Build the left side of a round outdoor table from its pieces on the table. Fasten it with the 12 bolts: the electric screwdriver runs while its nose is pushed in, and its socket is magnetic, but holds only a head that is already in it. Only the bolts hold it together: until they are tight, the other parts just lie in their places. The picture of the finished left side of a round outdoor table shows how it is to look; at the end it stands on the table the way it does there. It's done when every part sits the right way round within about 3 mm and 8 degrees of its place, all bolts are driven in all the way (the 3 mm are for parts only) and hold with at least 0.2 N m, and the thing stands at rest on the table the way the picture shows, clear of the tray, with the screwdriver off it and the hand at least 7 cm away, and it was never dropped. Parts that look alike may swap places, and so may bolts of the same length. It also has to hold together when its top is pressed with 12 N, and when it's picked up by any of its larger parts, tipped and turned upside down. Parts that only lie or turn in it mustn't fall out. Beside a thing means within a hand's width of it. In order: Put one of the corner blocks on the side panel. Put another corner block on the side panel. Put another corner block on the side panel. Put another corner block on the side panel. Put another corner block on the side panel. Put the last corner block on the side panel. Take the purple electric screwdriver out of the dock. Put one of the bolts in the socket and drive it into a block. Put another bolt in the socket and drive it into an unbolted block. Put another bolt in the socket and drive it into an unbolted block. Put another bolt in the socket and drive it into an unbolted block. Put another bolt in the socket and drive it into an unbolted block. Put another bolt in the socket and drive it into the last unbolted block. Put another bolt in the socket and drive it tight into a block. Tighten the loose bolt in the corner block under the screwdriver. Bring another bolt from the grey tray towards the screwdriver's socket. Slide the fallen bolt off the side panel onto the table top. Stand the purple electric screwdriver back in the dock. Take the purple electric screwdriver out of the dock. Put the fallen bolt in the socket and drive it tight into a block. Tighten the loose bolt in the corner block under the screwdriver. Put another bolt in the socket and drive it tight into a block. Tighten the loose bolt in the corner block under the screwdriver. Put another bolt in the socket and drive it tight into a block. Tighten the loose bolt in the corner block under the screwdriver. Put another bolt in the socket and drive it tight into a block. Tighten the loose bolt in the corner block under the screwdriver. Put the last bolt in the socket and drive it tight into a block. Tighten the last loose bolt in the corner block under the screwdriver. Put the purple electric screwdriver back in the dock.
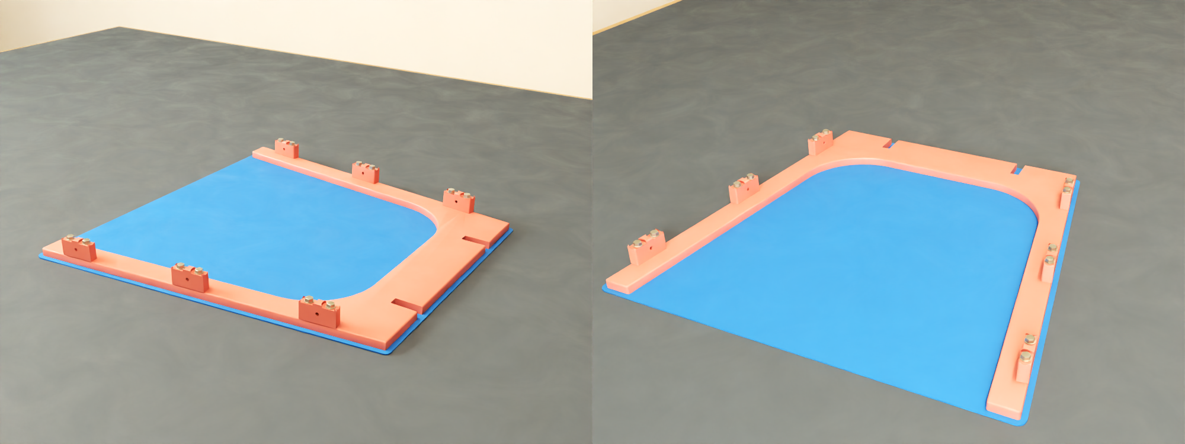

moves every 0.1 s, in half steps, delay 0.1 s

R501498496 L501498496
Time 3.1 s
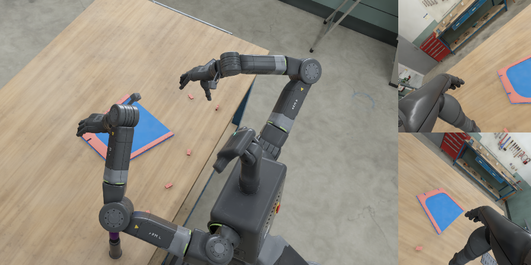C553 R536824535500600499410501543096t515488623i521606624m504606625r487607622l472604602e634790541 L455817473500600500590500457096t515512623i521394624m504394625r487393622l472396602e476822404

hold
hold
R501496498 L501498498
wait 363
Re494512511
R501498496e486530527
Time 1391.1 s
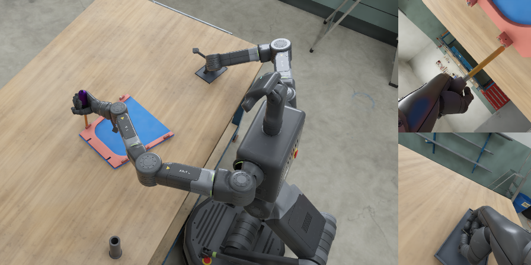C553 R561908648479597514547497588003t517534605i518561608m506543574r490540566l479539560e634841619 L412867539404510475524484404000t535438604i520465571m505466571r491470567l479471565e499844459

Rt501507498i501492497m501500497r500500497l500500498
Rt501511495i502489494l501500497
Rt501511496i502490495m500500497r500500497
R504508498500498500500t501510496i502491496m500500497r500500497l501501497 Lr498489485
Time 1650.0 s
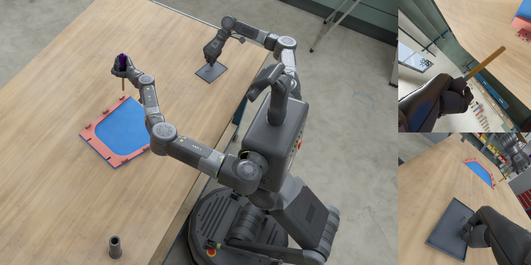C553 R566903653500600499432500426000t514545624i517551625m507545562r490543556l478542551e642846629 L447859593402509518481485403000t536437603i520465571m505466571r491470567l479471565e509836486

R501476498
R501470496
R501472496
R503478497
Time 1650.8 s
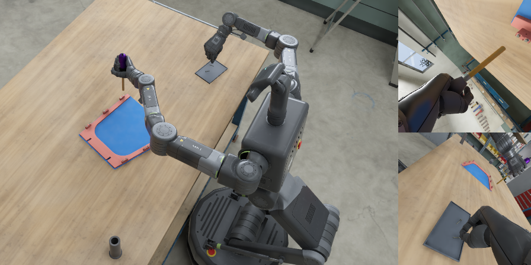C553 R566896652500600499432500426000t514545624i517551625m507545562r490543556l478542551e643844629 L447859593402509518481485403000t536437603i520465571m505466571r491470567l479471565e509836486

Lm500491487
hold
hold
hold
hold
hold
Lr499489487
hold
hold
hold
hold
hold
hold
Lr499489486
hold
hold
hold
Lm500490488
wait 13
Li502491487
hold
hold
hold
hold
hold
hold
Li501491486
hold
Lm499491487
hold
hold
hold
hold
hold
hold
hold
hold
Lm500491487
hold
hold
hold
hold
hold
hold
hold
hold
hold
hold
hold
Lr498489485
hold
hold
hold
hold
hold
Lr499489486
Lm500490488
Li501492485
hold
Ll499490482
Rt502503499i500499499m500500501
Rt501483504i498520504m500499503r500499501l500500501
Rt498463504i497537503r500498503l500500502
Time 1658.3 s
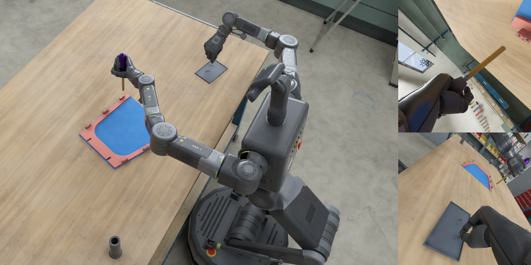C553 R566896652500600499432500426000t514544624i517552625m507545563r490543556l478542551e643844629 L447859593402509518481485403000t536437603i520465571m506466571r491470567l479471565e509836486

Rt501449500i499549499m500499509r500499505l501499503
Ri499535496m500499505r500498508l501498504
Rt502475495i501521495m499500506r500499506l501498506
Rm499500504r500500503l500499505
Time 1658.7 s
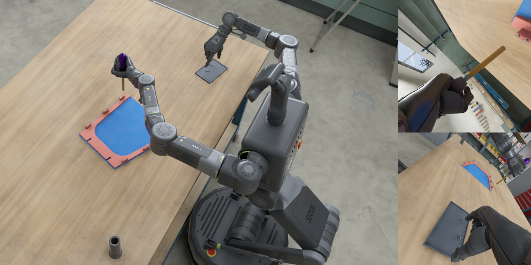C553 R566896652500600499432500426056t514499626i514597626m507544570r490541561l479541554e643844629 L447859593402509518481485403000t536437603i520465571m506466571r491470567l479471565e509836486

Rt500494498i501504499r500500502 Ll500490482
Rm500500502r500500502l500500502 Li501491486
hold
hold
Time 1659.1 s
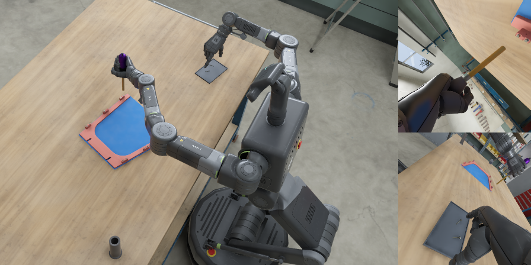C553 R566896652500600499432500426072t515488623i515605624m506544574r490540566l479539559e643844629 L447859593402509518481485403000t536437603i520465571m506466571r491470567l479471565e509836486

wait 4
R501496496t500509502i500497501 Ll500490481
R498492490502508501500t500514502i500492502
R495488481502516501500t500515500i500489502
R490482468500528500500t500512495i500487500
R486476457500540500500t500510489i500489495
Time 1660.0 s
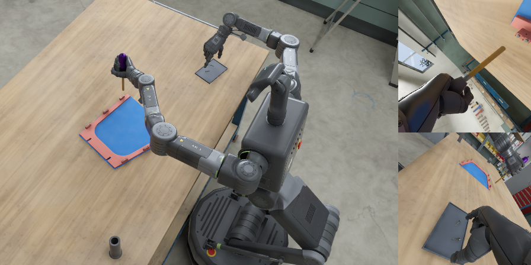C553 R565895651500600500429500430056t515500625i515598626m506544574r490540566l479539560e645843629 L447859593402509518481485403000t536437603i520465571m506466571r491470567l479471564e509836486

R480470448500552500500t501512484i500490490
R478464441502560501500t501510487i500489483
R476460434499564502500t501512491i501490486
R476460431499564502500t501510497i501490492
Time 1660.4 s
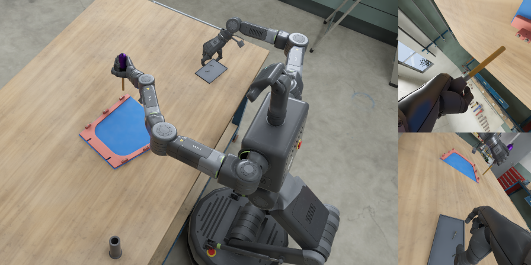C553 R562890642501600500410501457033t516515610i515582616m506544574r490540566l479539560e654838627 L447859593402509518481485403000t536437603i520465571m506466571r491470567l479471564e509836486

R475462436499564502500t501512499i501490498
R477466443499564502500t501509500i501488500
R481472451497566503500i502488500 Lm500491487
R489482463497564503500i501495500 Ll500490482
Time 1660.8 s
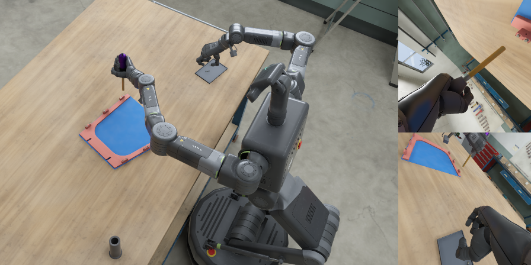C553 R557884630501600499400501499014t517528607i517569608m506544574r490540566l479539560e659835626 L447859593402509518481485403000t536437603i520465571m506466571r491470567l479471564e509836486

R496496479495564506500t500504500i500496500
R504508498494564508500t499495499i500498499r500500499
R512520517492564509500t500498499i501494498m500500497r500500497l500500498
R517526530494564511500t500501498i501493497
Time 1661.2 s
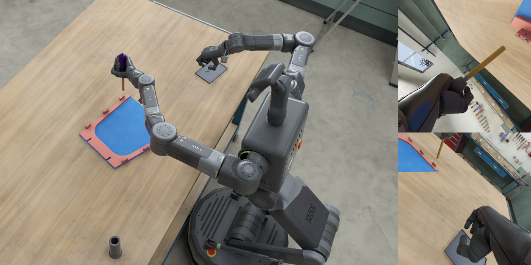C553 R555883626497600497409498541007t517531607i518562608m506544574r490540566l479539560e659835626 L447859593402509518481485403000t536437603i520465571m506466570r491470567l479471565e509836486

R524534537493564512500m500500497r500500497l501500497
R524534540493564512500t501505499m500500497r500500497l501500497
R524536543493564512500t501504499m500500497r500500497
R521534540493562512500t500501501i499505502m500500502r500500502l500500502
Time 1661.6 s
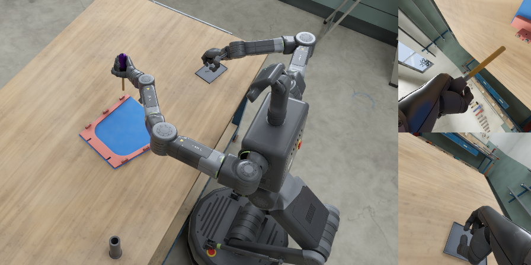C553 R559889633487599495436495576002t517532605i519556605m506543570r490540562l479539557e660835625 L447859593402509518481485403000t536437603i520465571m506466570r491470567l479471565e509836486

R519532536494556511500t500499502m500501504r500499503
R516526531495548509500
R514520524495536506500t500499501m500500502r500500502l500500502
R510512516496526505500m500500502
